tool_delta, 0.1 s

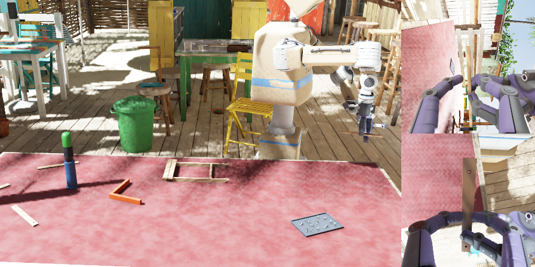R 677 676 1677, 0 100 0, 31 0 95, 12, tips 0 -16 129, 0 13 130. L 704 674 1672, -30 0 -95, 0 -100 0, 17, tips 0 17 145, 0 -16 145. Base. Camera 828, 0 37 93, 100 0 0

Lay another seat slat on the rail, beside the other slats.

R500500500500500500488t500512493i500481487 L500500500500500500483t500485494i500522490 B500500500
